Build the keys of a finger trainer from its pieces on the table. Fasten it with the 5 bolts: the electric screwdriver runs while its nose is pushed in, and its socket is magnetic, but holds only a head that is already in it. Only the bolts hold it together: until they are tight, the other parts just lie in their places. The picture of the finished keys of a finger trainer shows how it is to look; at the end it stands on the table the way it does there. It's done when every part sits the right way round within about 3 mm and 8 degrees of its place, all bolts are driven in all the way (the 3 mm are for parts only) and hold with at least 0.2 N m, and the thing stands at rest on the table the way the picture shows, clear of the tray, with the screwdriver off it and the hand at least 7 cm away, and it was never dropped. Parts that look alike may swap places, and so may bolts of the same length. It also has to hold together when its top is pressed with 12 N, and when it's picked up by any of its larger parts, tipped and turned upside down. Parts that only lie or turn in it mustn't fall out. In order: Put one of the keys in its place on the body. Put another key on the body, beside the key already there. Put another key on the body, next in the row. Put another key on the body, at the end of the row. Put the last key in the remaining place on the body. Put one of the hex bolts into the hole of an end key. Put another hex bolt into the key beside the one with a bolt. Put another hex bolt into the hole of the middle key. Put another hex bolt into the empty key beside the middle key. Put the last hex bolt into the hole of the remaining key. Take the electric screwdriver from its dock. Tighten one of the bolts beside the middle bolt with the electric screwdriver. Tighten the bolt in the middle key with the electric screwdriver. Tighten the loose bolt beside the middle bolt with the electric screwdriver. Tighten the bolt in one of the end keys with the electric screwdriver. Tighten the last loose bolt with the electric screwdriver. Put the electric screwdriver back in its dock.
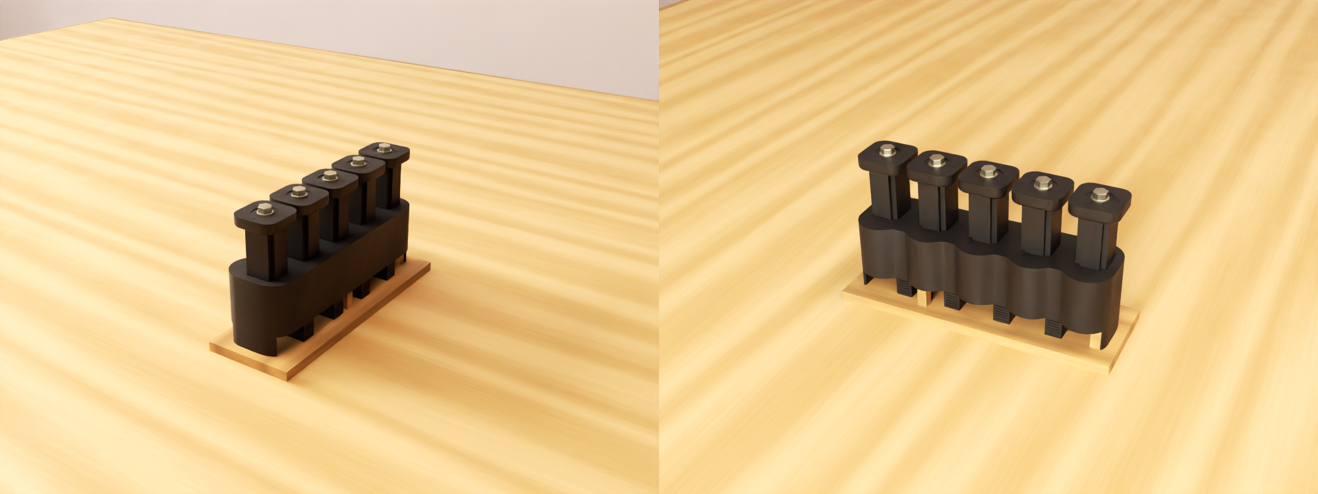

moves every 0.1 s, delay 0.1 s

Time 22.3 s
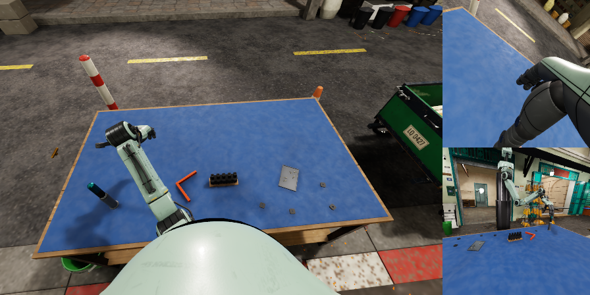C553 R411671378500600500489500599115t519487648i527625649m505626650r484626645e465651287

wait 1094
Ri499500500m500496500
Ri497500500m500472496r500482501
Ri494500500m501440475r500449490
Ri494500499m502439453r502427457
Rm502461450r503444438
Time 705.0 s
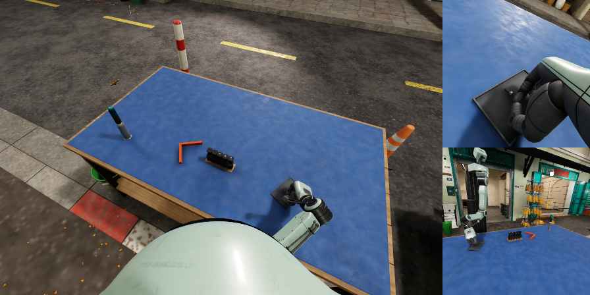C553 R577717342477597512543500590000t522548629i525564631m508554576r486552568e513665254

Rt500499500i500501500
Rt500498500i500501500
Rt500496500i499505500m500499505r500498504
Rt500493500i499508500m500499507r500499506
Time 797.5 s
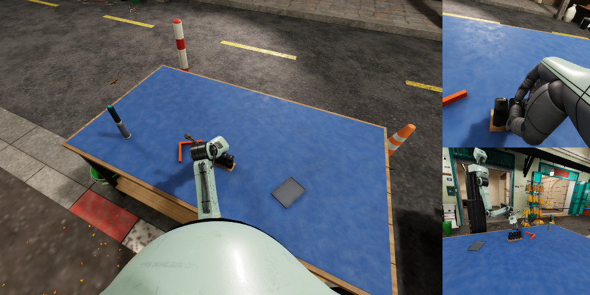C553 R487691390475593529576500566001t522542628i524571631m508552589r487549579e493664269

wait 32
R500497500
R499488500
R499483501500497500500
R500488503500492500500
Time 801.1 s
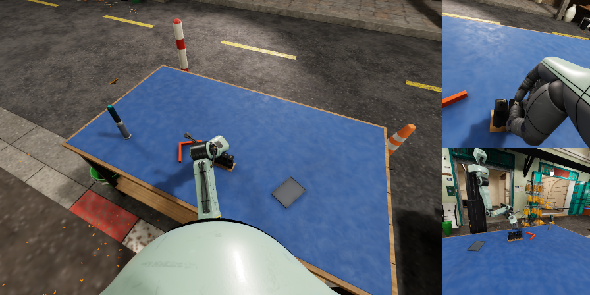C553 R486688390475592529576500565001t522541628i524571631m508552589r487549579e493663270

R501494505500488500500
R501500505500485500500
R501504505500485500500
R501508504500487500500
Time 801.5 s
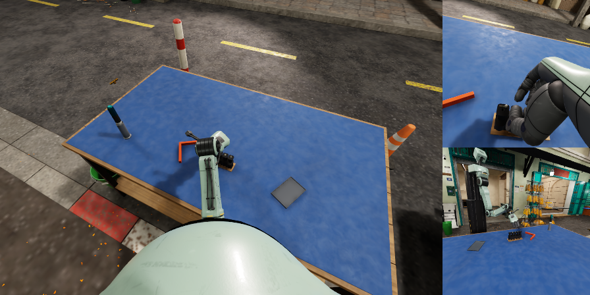C553 R486685392471593524563500578001t522541628i524571631m508552589r487549579e495663271

R500509502500490500500
R500510501500494500500
R501510500500497501500
hold
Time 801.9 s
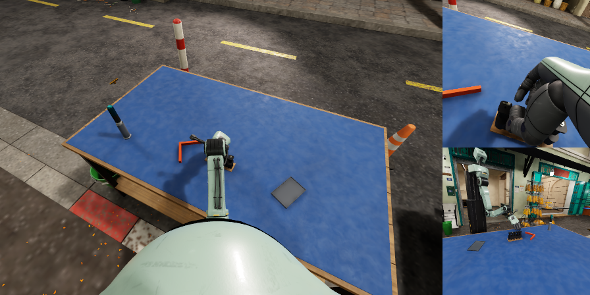C553 R486689393468593519550500586001t522541628i524571631m508552589r487549579e496663272

R500502500500500500500
hold
hold
hold
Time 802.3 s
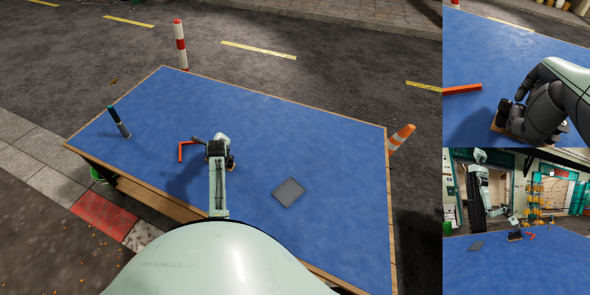C553 R486691393467593518549500587001t522541628i524571631m508552589r487549579e496663271

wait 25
R498502503
R496505508
R495507511
R496507509
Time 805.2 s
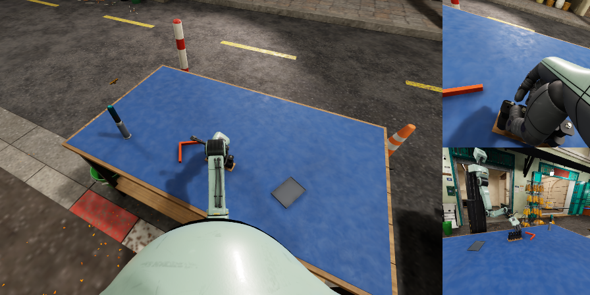C553 R485692395467593518549500587001t522541628i524571631m508552589r487549579e496663273

R498505506
R499504502
R500502500
hold
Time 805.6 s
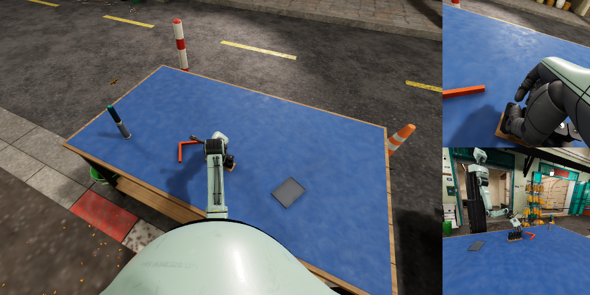C553 R484694397467593518549500587001t522541628i524571631m508552589r487549579e496662275

R500501500
hold
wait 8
R501501499
hold
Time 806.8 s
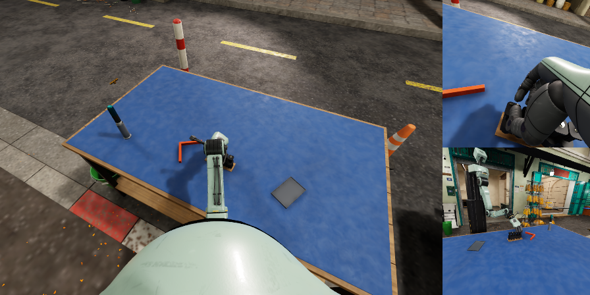C553 R484695397467593519549500587001t522541628i524571631m508552589r487549579e496662275

hold
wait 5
Rt500504500i500496500
Rt500505500i501495500
Ri501495500
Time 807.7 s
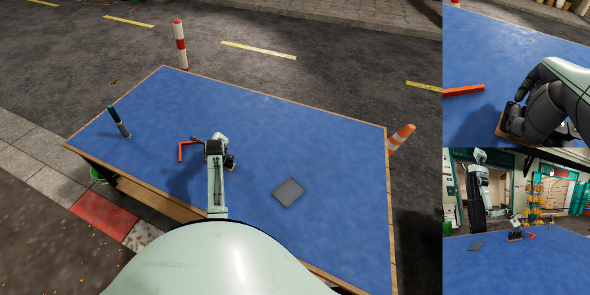C553 R484695397467593519549500587000t522544628i525568631m508552589r487549579e496662274

Rt500504500i501495500
Rt500499500i500499499m500500499
Rm500500498r500500499
Rr500500498
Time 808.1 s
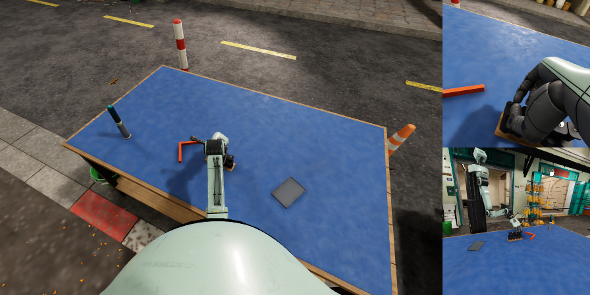C553 R484695397467593519549500587000t522545629i525567631m508552589r487549579e496662274

Rt500502499m500500498
Rt500502499i500499500r500500498
hold
hold
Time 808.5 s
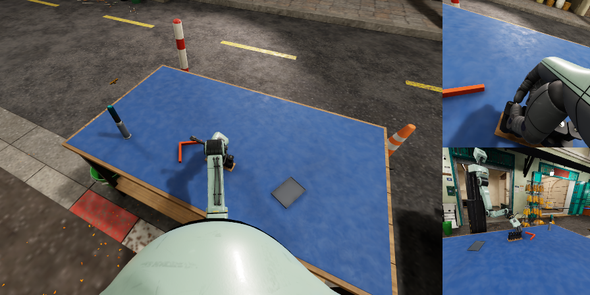C553 R484695397467593519549500587000t522545628i525567631m508552587r487549577e496662274

Rm500500499
Rr500500499
Rm500500499
Rm500500499
Ri500498499r500500499
Rm500500499
hold
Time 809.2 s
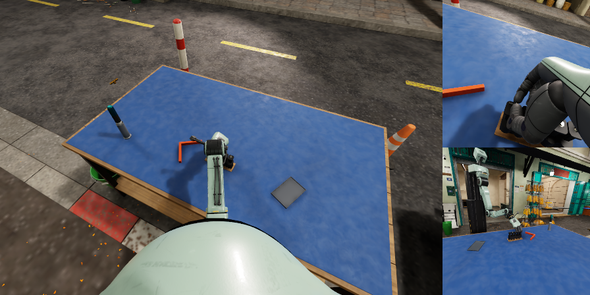C553 R484695397467593519549500587000t522545628i525567631m508553585r487549575e496662274

hold
hold
R500499501i500499500
Rr500500501
R500499500t500501500m500500501
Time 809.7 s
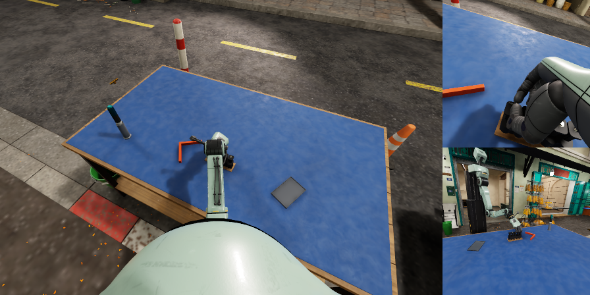C553 R484695397467593518549500587000t522545628i525567631m508553585r487549575e496662274

R500498500
R500495500r500500501
R500494499m500500501
R500494499
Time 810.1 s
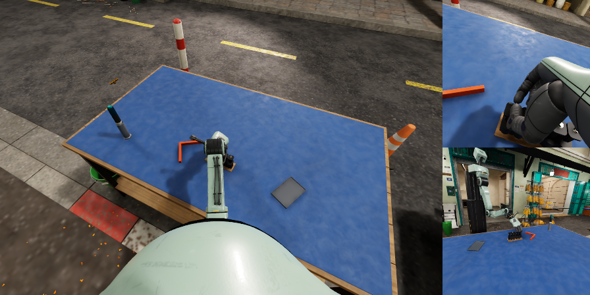C553 R484694397467593519550500587000t522545629i525567631m508553585r487549576e496662275

R500494500
hold
Rr500500501
R500500500m499500501
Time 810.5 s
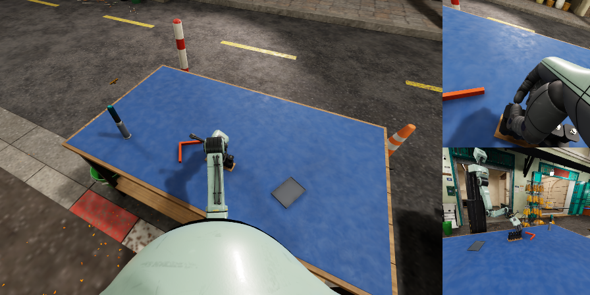C553 R484691397467593519550500587000t522545629i525567631m508552586r487549577e496662275

hold
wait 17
R500495500
R500487499500499498500
R499484500498498495500
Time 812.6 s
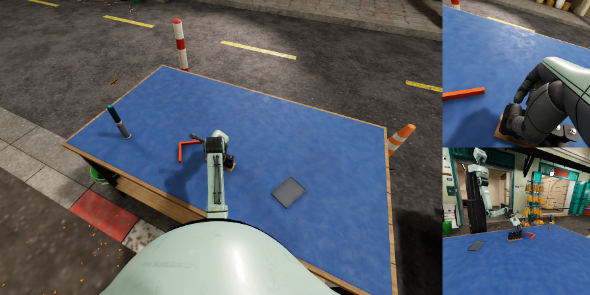C553 R484690397467593518549500587000t522545629i525567631m508552587r487549577e496662276

R498486501497498491500
R497490502496497487500
R497494501494496485500
R497495501494496484500
